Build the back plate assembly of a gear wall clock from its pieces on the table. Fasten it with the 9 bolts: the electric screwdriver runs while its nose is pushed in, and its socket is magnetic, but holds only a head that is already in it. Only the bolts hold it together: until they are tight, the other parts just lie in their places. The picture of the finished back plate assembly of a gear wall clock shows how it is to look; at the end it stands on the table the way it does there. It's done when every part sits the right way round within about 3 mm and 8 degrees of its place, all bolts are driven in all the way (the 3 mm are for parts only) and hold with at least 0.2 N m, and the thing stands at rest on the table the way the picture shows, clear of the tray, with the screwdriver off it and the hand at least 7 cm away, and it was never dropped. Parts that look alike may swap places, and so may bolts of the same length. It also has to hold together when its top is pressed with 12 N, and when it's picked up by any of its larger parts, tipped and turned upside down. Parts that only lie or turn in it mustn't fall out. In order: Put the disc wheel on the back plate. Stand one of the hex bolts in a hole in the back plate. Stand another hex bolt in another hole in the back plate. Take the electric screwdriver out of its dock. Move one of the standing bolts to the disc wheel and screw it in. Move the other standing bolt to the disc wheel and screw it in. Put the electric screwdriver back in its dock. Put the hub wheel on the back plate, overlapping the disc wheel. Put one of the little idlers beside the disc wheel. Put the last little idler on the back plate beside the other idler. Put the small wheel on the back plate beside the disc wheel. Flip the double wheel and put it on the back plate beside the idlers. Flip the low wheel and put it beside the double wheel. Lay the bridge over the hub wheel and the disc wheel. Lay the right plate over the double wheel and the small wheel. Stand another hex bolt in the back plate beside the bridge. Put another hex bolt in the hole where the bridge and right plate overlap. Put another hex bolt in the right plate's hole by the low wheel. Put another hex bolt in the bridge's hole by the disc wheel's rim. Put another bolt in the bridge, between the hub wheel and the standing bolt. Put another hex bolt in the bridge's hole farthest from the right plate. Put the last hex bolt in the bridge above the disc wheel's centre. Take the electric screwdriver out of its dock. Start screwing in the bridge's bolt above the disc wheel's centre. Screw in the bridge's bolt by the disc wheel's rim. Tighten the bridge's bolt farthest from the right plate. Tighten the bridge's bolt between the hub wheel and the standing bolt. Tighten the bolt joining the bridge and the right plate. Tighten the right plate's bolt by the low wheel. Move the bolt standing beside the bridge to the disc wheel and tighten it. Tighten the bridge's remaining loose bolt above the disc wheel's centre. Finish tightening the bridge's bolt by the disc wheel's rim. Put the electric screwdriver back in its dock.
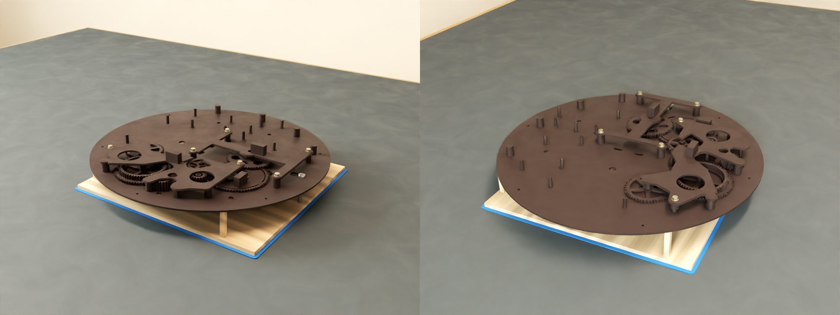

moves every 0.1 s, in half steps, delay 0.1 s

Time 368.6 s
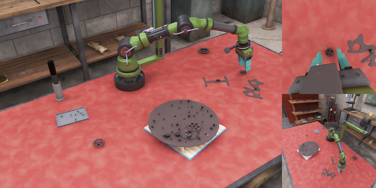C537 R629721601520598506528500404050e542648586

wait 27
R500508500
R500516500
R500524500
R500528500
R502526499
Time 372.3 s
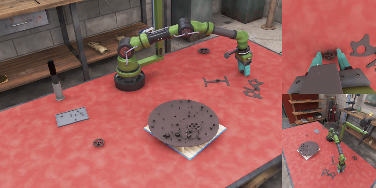C537 R629729601520598506528500404050e543651586

hold
hold
R500498500
R500496500500502500460
R500498500500502500460
R500500500500500500460
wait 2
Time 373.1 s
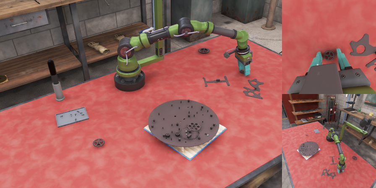C537 R629728601521598506528500404047e543651586

R500500500500500500460
hold
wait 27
R500496500
R500490500
R497476495
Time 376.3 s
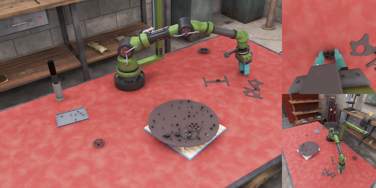C537 R629728601521598506528500404036e543650586

R490458488500504500500
R480444475501510502500
R466436457501518502500
R453440440500524500500
R443452427500528500500
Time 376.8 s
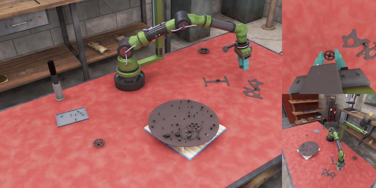C537 R623714594521598504518500402036e535634581

R437466422501532502500
R435480418501532502500
R434492417501532502500
R431500416501532502500
R430502414501532502500
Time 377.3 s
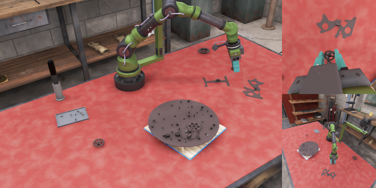C537 R605708572522598499488501401036e521619573

R431500413501532502500
R434500414501532502500
R436502413500532500500
R435502415500532500500
R433498415501532502500
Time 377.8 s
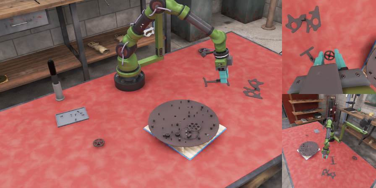C537 R587708548520598493459502409036e509611568

R433498415501532502500
R433504415500532500500
R434506417500532500500
R434500417500532500500
R435496418500532500500
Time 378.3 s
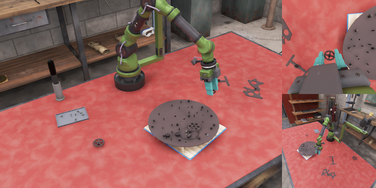C537 R566708523517598488431503428036e502609564

R434496417500532500500
R432500418502532499500
R435502418502532499500
R435502415500532500500
R433498415500532500500
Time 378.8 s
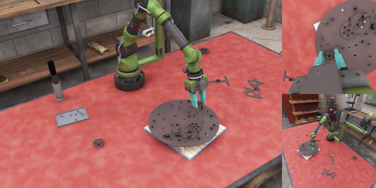C537 R550708502514598485414504449036e497609557

R430496414500532500500
R432498418500532500500
R440506427499528498500
R454518446499520498500
R472524466498514501500
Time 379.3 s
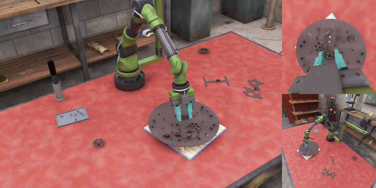C537 R532709481510598481403505476036e494612549

R487524482
R496518493500502500500
hold
hold
hold
